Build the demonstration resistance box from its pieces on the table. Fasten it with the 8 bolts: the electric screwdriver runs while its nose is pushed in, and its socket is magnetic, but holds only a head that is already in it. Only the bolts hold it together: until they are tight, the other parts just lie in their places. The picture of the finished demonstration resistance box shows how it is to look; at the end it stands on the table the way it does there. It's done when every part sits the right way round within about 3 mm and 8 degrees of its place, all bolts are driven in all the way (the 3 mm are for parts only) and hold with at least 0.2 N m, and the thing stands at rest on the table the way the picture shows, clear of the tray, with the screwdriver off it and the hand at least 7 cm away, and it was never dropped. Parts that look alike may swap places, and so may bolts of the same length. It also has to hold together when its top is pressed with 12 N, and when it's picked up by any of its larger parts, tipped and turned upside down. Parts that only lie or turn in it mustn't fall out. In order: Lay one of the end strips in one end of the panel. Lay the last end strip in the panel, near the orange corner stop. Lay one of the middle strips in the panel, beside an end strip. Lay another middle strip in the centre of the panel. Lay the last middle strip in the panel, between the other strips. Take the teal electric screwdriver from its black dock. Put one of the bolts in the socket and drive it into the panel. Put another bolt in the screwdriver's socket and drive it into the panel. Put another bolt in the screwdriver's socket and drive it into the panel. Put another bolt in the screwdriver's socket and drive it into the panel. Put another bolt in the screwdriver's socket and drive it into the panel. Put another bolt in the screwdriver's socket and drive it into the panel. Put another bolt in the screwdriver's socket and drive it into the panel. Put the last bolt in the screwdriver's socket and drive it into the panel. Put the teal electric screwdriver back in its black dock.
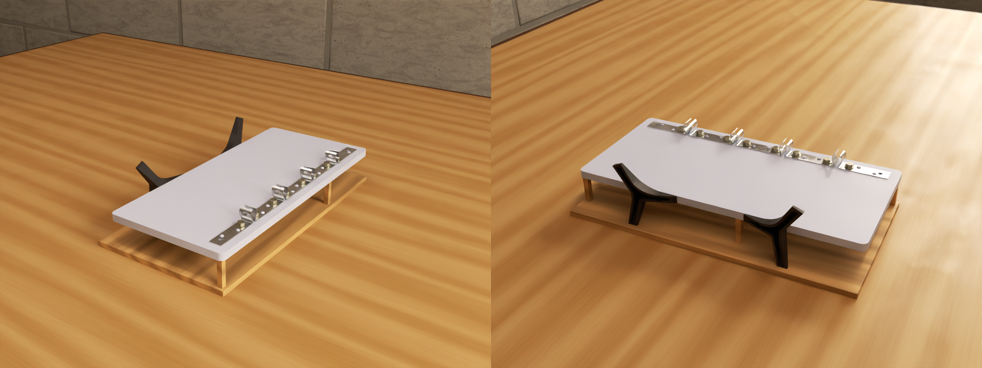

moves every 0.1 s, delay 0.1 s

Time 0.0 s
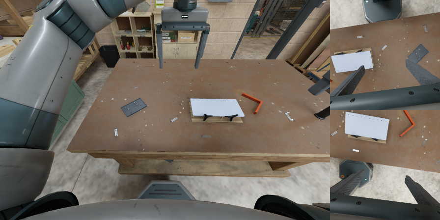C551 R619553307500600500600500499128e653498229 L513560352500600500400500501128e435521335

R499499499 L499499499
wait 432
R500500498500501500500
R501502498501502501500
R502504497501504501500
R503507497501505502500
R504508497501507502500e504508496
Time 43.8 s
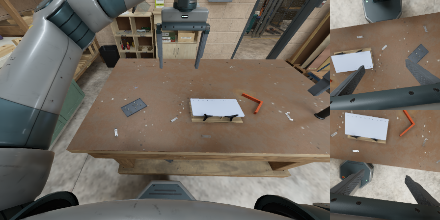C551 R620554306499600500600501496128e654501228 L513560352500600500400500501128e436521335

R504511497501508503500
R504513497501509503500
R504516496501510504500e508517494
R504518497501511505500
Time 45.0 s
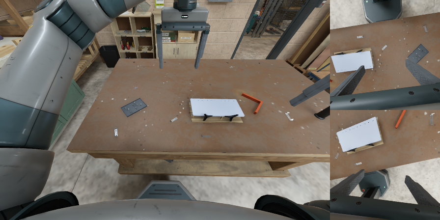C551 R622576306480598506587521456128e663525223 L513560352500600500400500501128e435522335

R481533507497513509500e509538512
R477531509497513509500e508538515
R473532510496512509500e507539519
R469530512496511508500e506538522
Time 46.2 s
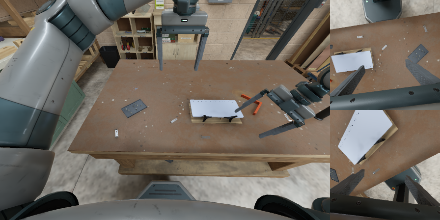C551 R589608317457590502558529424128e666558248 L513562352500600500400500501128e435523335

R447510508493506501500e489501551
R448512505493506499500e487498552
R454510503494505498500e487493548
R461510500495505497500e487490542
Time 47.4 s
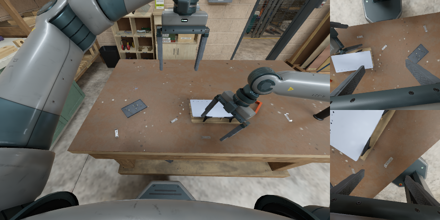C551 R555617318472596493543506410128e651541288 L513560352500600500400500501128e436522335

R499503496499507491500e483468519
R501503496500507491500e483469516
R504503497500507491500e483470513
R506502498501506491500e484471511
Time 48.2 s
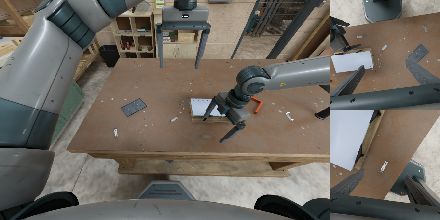C551 R559619317491600497529500404128e640520295 L513560352500600500400500501128e436522335

R509499499501505494500e488480503
R508498499501505494500e489483503
R508498499501504495500e491486502
R506498499501503496500
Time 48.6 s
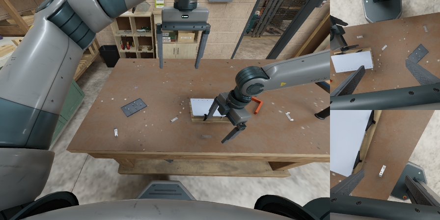C551 R562619317497600498523499403128e637513296 L513559352500600500400500501128e436521335

R505499499501502497500e495491502
R503499499
R501498499501501499500
hold
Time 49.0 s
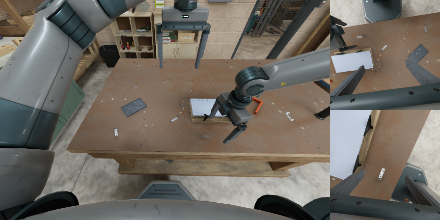C551 R564619317500600499521499402128e635511296 L513560352500600500400500501128e436522335

hold
hold
hold
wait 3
R498501500500501500460 L499500498500499500500
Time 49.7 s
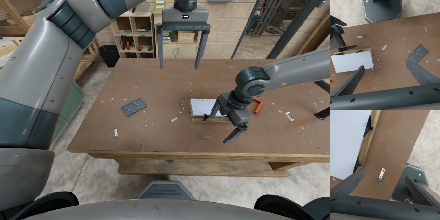C551 R564619317500600500520500402125e635511296 L513560352500600500400500501128e436522335

R493506501499504500460e496510511 L499504498500495500500e496494498
R487513502499508500460e494521519 L499511497500490500500e493488496
R481520502499512500460e492534526 L498518497500483500500e489483494
R478526502500515500460e491543529 L497526496500475500500
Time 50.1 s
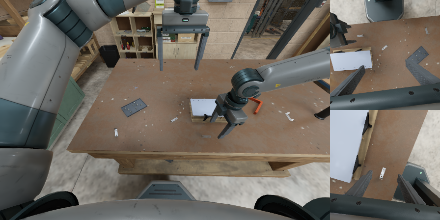C551 R560623317500600499513499401049e634517301 L513563351500600500400500491128e434518334

R479531504500515500479e489545529 L497536496501467499500
R482533504501512500500 L496544494501461499460
R488528503501507500500 L496548493500458499460e490516504
R493520500 L495548492500457500460
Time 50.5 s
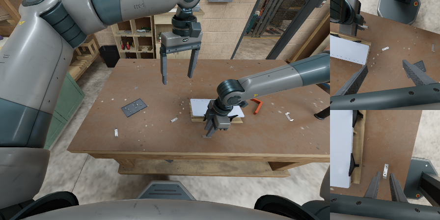C551 R554635319500600499497499400028e630530310 L513580349500600501417500444074e430521334

L496548491500457500460
L498548491500457500460
L498547493500456499480
L498546493500456499500
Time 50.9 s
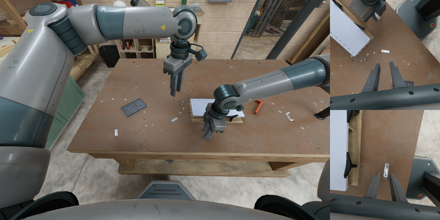C551 R554637319500600499497499400028e629532311 L512595347499600501450500413028e428526336

L497545494500456499500
L498546493500456500500
R499499499 L498546493501456500500e501519504
L497547492501456500500
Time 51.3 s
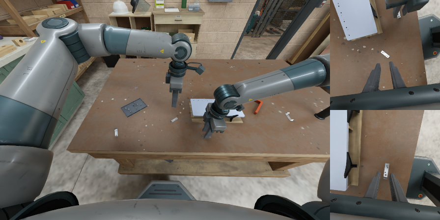C551 R554637319500600499497499400028e629532311 L512613345499600500508501400028e428534337

L497546493501457500500
L496546494500459499500
L497545496500467499500
L497541497500476499500
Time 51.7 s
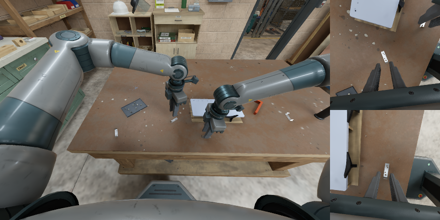C551 R554637319500600499497499400028e629532311 L511628343499600500548501412028e428542338

L498531497501487500500e503517501
L499519498
L499508499
hold
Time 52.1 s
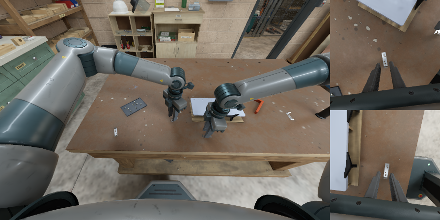C551 R554634319500600499497499400028e629531310 L510634343499600501558501419028e429544339

L499500499
hold
hold
hold
hold
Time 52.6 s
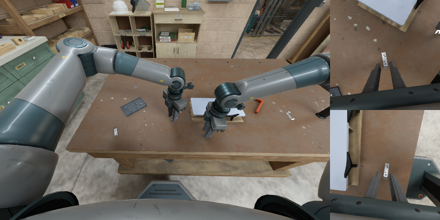C551 R554635319500600499497499400028e629531310 L510635343499600501558501419028e429544339

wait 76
R499500498 L499501499
R498502496 L499504499
R497507495500499500500 L499508498500499500500
R497512495 L499510498
R498513497 L499510498
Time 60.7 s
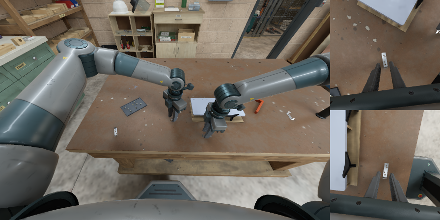C551 R553636318500600499497499400028e629532311 L510636343499600501558501419028e430546339

R499510498 L499508498
hold
hold
hold
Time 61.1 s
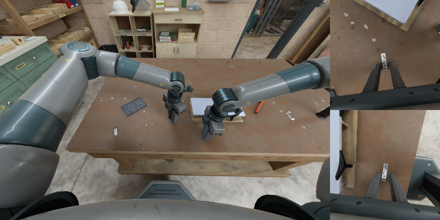C551 R553640317500600499498499400028e628535312 L510639342499600501559501419028e430547339

R500499500500500500482 L499499499500500500483
hold
hold
R499499499 L500499499500500500497
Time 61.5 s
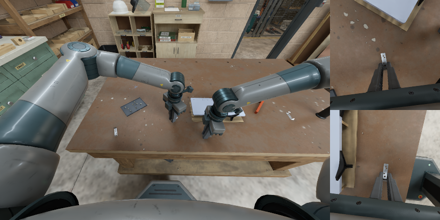C551 R553640317500600499498499400013e629535312 L510639342499600500559501419013e430547339

hold
R499499499501500500497
hold
hold
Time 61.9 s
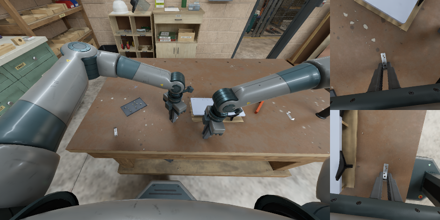C551 R553640317500600500498500400013e629535312 L511639342499600500559501419013e430547339

R499499499500500500500
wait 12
R499494498
R500487499
R506477506
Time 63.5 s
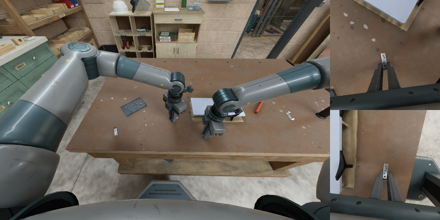C551 R553639317500600499498499400013e629534311 L510639342499600500559501419013e430547339

R513470515e513479483
R525471527
R535477536
R542483544
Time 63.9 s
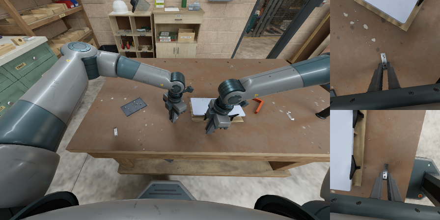C551 R560629325499600499498499400013e636528304 L511639342499600500559501419013e430547339

R545485549e518498479
R545487551
R543487550
R542488549
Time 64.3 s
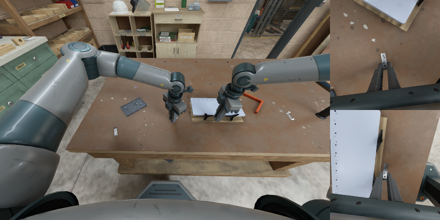C551 R574625341499600499498499400013e641528297 L510639342499600500559501419013e430547339

R542488548
R542488548e498501503
R541488547501499499500
R540487547
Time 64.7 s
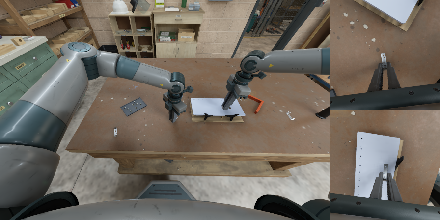C551 R588621358499600499498499400013e642529297 L510639342499600500559501419013e430547339

R539489546
R533501537
R523515525
R513523512
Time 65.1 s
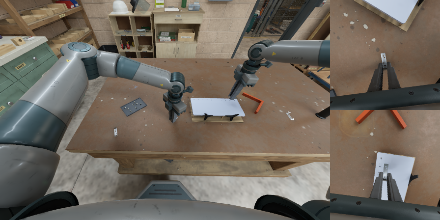C551 R601620373499600499499499400013e640531300 L510639342499600500559501419013e430547339

R505521505e495509508
R501512501
hold
R498500499
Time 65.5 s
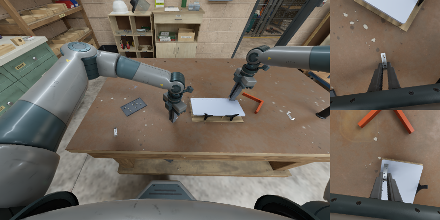C551 R604626375500600500499500400013e639533301 L510639342499600500559501419013e430547339

hold
hold
R499499499
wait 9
R500501499500501499500
R500504499500503498500
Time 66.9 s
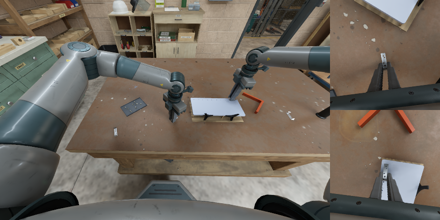C551 R604627375500600500498500400013e639533302 L510639342499600500559501419013e430547339

R500505499
R500505499
R500503499500500499500
R500501499500500499514
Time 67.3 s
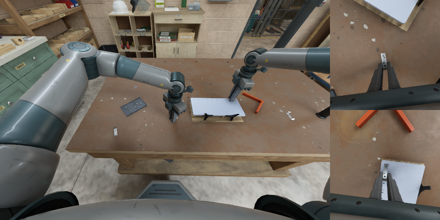C551 R604629375501600499496499400013e638534302 L510639342499600500559501419013e430547339

R500500499500500499510
hold
hold
hold
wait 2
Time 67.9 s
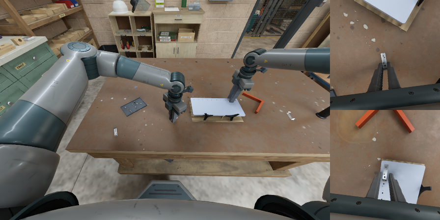C551 R604629375502600499496499400023e638534303 L510639342499600500559501419013e430547339

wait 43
R499495499 L499495499
R499489499 L499490499
R499479498 L500479499
R500471497 L500470499
R500471497 L500460499
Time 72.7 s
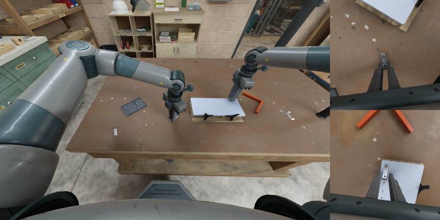C551 R604624375502600499496499400023e639532301 L510634342499600501559501419013e429544338

R500476498 L499455500
R499486498 L499452500
L500451500
L501454499
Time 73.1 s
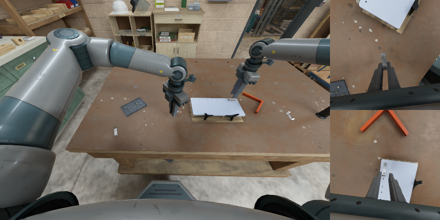C551 R604618375502600500496500400023e639529300 L510620343499600501559501419013e428534337

L500458498e499475495
L499468497
L499478498
L499489498
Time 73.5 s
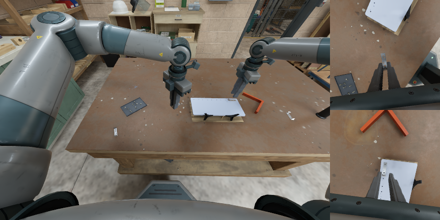C551 R604618375502600499496499400023e639529300 L511606342499600501559501419013e427527336

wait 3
L499499499
hold
hold
B500497500
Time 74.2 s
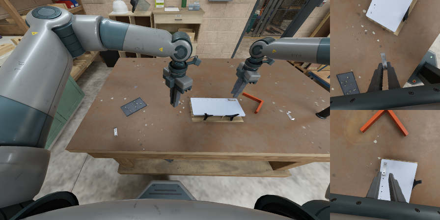C551 R604618375502600499496499400023e639529300 L511605342499600500559501419013e428526335

B500488500
B500475500
B500462500
R504501499500500501500 B500452499
